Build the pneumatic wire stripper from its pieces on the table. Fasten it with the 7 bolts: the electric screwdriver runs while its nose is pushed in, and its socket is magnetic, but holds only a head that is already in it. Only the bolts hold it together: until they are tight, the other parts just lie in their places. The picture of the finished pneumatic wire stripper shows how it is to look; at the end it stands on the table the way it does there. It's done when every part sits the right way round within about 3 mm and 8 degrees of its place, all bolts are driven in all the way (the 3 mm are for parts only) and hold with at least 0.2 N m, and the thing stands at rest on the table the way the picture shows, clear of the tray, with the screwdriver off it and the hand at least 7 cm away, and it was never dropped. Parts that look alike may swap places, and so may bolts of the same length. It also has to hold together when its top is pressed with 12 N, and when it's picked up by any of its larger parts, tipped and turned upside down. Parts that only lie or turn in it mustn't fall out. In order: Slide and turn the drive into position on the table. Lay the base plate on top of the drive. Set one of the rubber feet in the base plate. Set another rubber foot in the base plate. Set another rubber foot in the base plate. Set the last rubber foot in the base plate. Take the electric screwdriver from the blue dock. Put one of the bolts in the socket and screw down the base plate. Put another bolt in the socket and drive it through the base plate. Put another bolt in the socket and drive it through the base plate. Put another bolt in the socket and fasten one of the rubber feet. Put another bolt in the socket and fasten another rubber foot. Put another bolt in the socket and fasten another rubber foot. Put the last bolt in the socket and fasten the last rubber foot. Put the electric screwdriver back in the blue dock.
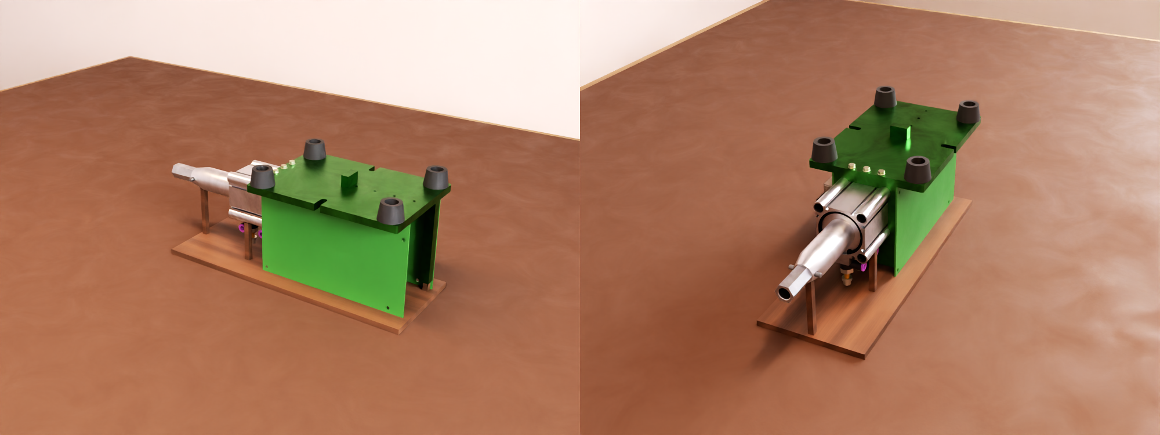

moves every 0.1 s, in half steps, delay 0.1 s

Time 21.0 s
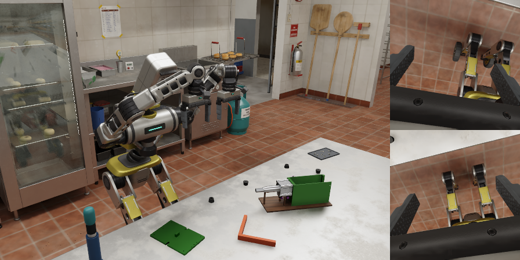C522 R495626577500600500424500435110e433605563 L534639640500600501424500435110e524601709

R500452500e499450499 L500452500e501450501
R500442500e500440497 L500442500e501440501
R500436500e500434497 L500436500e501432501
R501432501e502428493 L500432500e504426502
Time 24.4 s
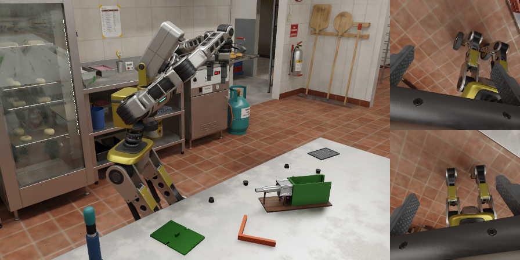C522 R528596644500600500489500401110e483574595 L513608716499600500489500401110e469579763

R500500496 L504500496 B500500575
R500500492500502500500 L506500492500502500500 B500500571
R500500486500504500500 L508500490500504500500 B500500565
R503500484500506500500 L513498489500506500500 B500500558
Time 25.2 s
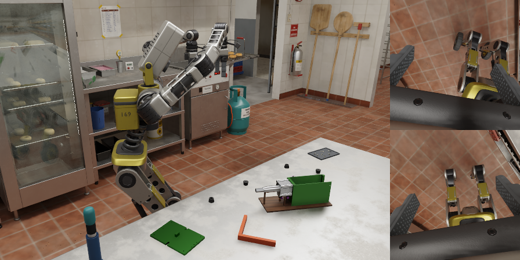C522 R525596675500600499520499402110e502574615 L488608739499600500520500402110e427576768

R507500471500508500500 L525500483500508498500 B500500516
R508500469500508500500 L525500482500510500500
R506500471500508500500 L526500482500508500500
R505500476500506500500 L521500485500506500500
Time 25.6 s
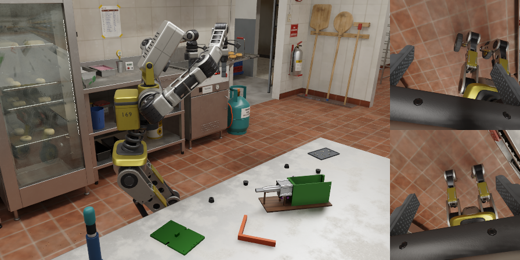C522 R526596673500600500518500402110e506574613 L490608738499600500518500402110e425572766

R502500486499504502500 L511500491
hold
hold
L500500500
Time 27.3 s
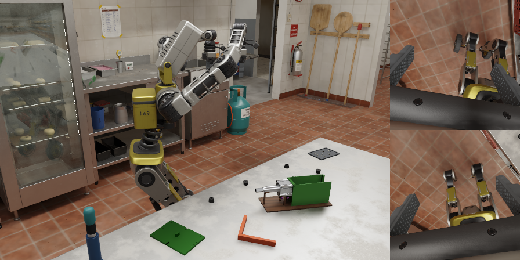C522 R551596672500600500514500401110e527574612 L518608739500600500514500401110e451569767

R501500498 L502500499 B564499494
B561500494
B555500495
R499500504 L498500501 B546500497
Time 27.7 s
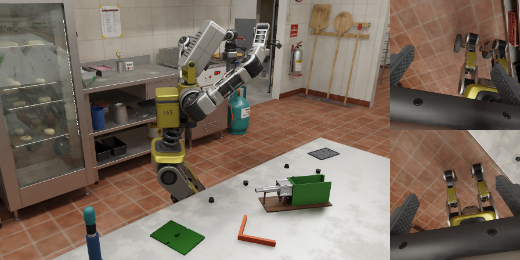C522 R578596674500600500512500401110e554574613 L547608741499600500512500401110e480569771

L496500501 B535500497
R496498501 L493498502 B523500498
R496498501 B511500499
R495498503500498500500 L494498501500498500500
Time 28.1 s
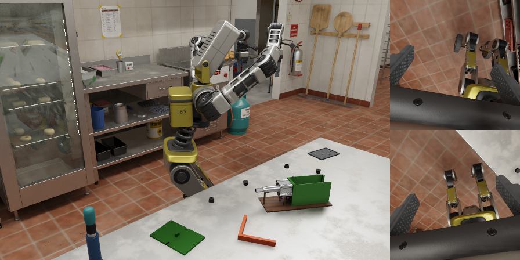C522 R592596675499600500511500401110e569574615 L561609743499600500512500401110e497569773

L494500501
hold
hold
hold
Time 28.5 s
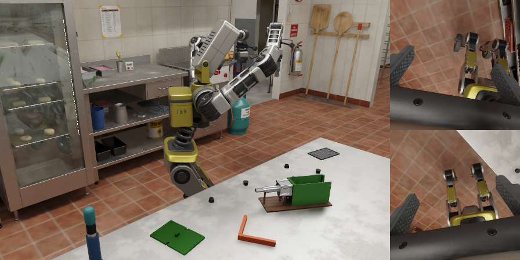C522 R592596676499600500512500401110e570574616 L560608743499600500513500401110e497569773

R500500502
hold
hold
hold
hold
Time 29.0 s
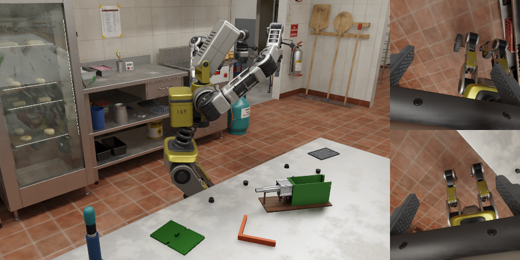C522 R592596676499600500512500401110e570574616 L560608743499600500513500401110e497569773

hold
B500500498
R501500496500502500500 L503500497500502500500 B500500492
R501500486500504500500 L511500490500504500500 B500500481
R504500474500506500500 L520500482500506500500 B500500469
R505500466500508500500 L526500475500508500500 B500500459
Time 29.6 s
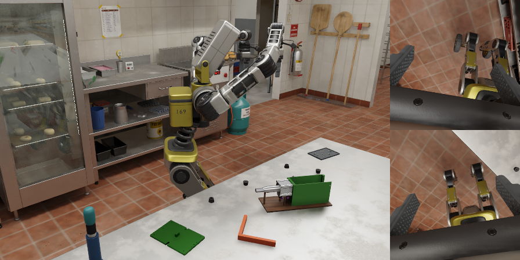C522 R592596670500600500506500400110e569574613 L565609739499600500507500400110e501569772

R502500466500510500500e498496465 L525500472500510500500 B500500449
R501500468500510500500 L522500475500510500500 B500500441
R497500470500508500500 L519500476500508500500 B500500433
R496500472500508500500 L515500477500508500500 B500500428
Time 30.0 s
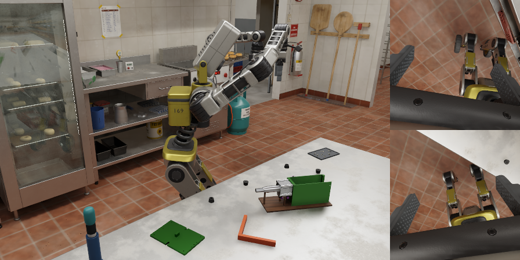C522 R592596647500600500483500401110e560574595 L581609720499600500484500401110e522565765

R496498478500506500500 L512500478 B500500424
R495498484500504500500 L507500484500504498500 B500500421
R495500488500504500500 L505500489500504498500 B500500420
L503498493 B500500422
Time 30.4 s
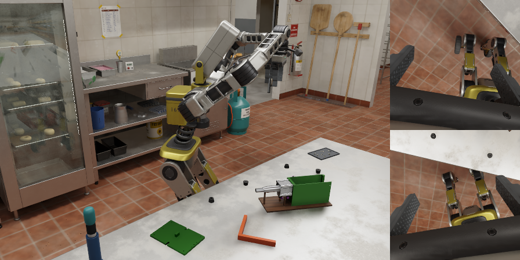C522 R585596621500600500457500410110e542574577 L594609694500600501458500409110e547563752

L500500498 B500500425
R504500505500498500500 L498500507 B500500429
R505500509 L498500511500498500500 B500500434
R508500514500496500500 L498500516500496500500 B500500442
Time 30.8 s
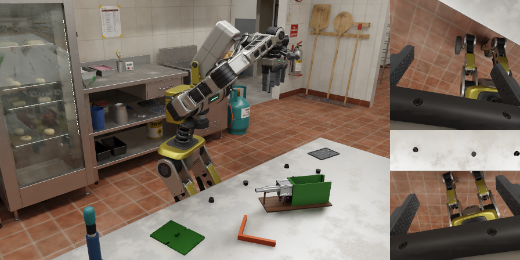C522 R574596601500600500438500421110e521574568 L598608671500600501439500421110e566563737

R512500516500494500500 L499500521500494500500 B500500451
R516500521500492500500 L499500528498492501500 B500500461
R518500524498492501500 L500500532498490501500 B500500471
R520500525498490501500 L500500535500490500500 B500500482
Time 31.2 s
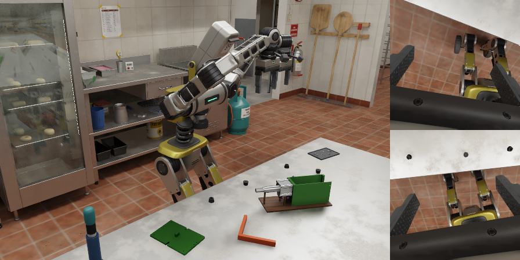C522 R568596594500600501431500427110e510574567 L599608661500600500432500427110e576565729

R522500527500490500500 L500500538500490500500
R522500526500490500500 L499500534500492500500
R519500521500494500500 L499500527500494500500
R510500512500496500500 L499500517500496500500
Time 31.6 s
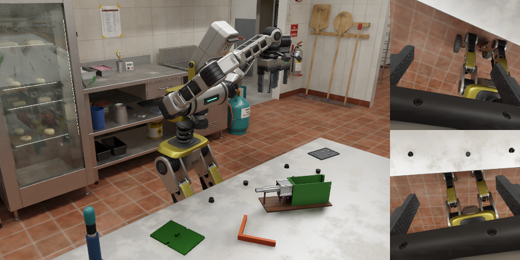C522 R571596598499600500435500424110e512574572 L599608666500600500435500424110e577568732

hold
hold
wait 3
R501500502 L499500503
R500500500 L500500500
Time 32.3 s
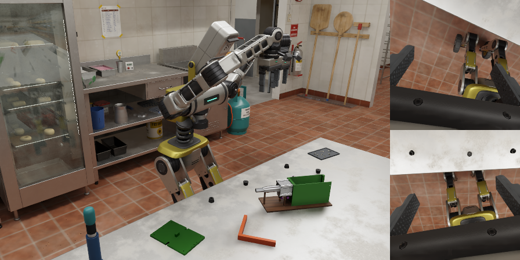C522 R572596599499600500436500423110e513574573 L599608667500600500436500423110e577569734

hold
hold
hold
hold
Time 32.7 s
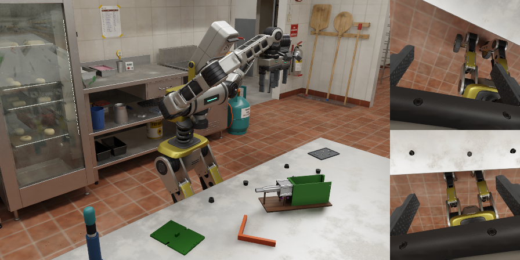C522 R572596599499600500436500423110e513574573 L599608667500600500436500423110e577569734

hold
R501504497500504500500
R503514491500512500500e492496495
R507530481500524500500e483492489
R511550466500542500500e479494483
R515568454500558500464
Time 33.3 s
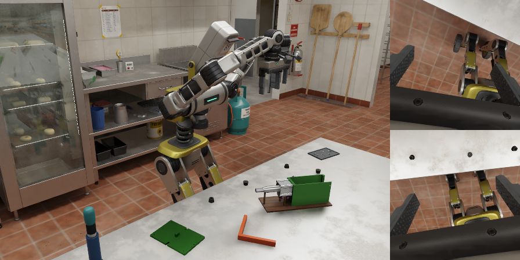C522 R572599597499600500429500429110e511573572 L599608667500600500436500423110e577569734

R518580447500568500500
R520586446500572500500
R520588444500574500500
R520588444500574500500e497526473
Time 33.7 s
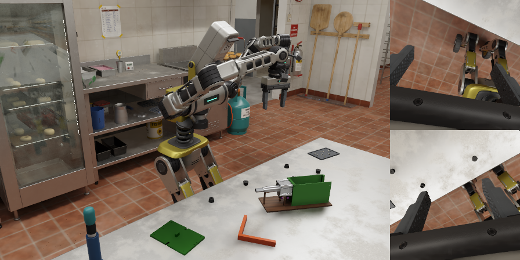C522 R576616586499600500405499470074e509577566 L599608667500600500436500423110e577569734

R519590445499574498500
R520592446499574498500
R520592446500574500500
R520590446500574500500
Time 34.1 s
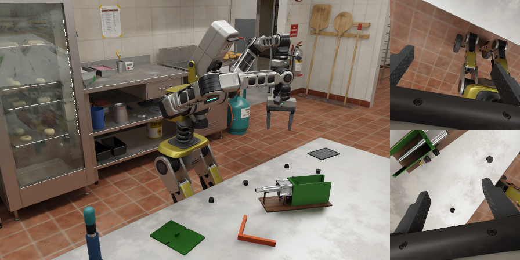C522 R580635574500600500403500525074e510584560 L599608667500600500436500423110e577569734

R519588445499574498500
R517588446499574498500
R518590450500574500500
R516588459500572500500e520540501
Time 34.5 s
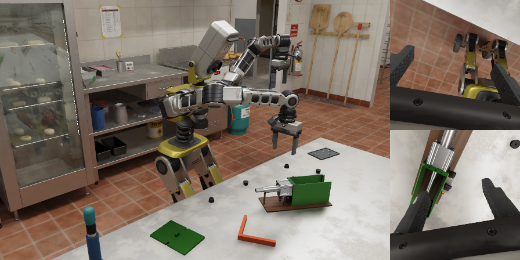C522 R584655563500600500431499572074e513593558 L599608667500600500436500423110e577569734

R514580470499566498500
R511562481499556498500
R507540488499540498500
R504522495500524500500
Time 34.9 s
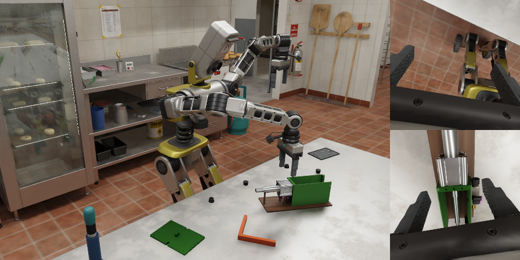C522 R587672556500600500473500596074e517601558 L599608667500600500436500423110e577569734

R501508497500510500500
R500502500
hold
hold
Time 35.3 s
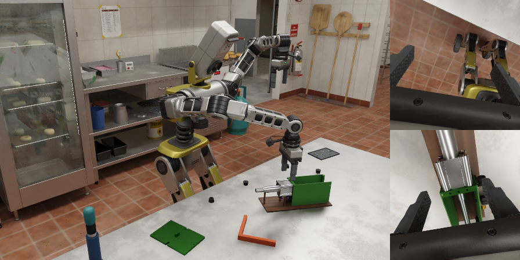C522 R588674555500600500484500599074e517603558 L599608667500600500436500423110e577569734

hold
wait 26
R497504499
R494512499
R487526499
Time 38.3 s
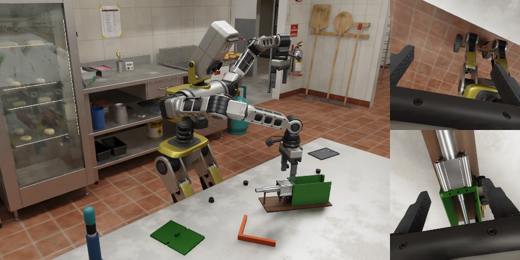C522 R587675555500600500484500599074e517603558 L599608667500600500436500423110e577569734

R482542498
R481550496
R487552499
R493552500
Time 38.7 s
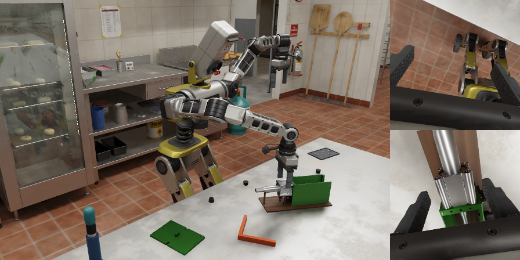C522 R584684554500600500484500599074e515606556 L599608667500600500436500423110e577569734

R497550499
R498542501
R500528500
R499516498
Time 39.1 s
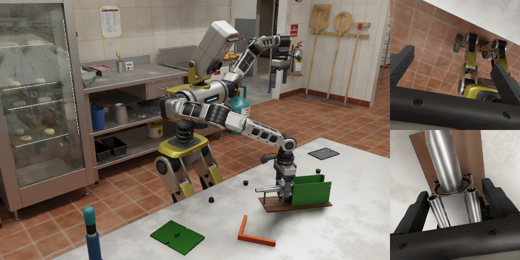C522 R583694554500600500484500599074e516611555 L599608667500600500436500423110e577569734

hold
R500502500
R501500502500500500460
R501500502500500500460
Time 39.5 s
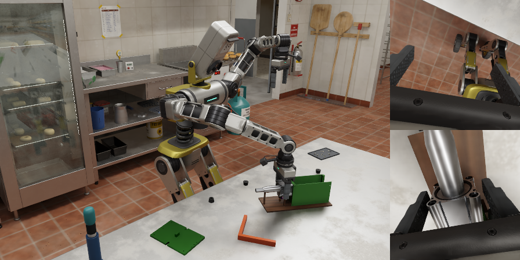C522 R583695554500600500484500599073e516612555 L599608667500600500436500423110e577569734

R500500500500500500460
R501500497500500500490
R501500497500500500490
R501500497500500500490
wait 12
R502498499500496500500
R500498500500492500500
R499496503500482500500
R500494507500472500500
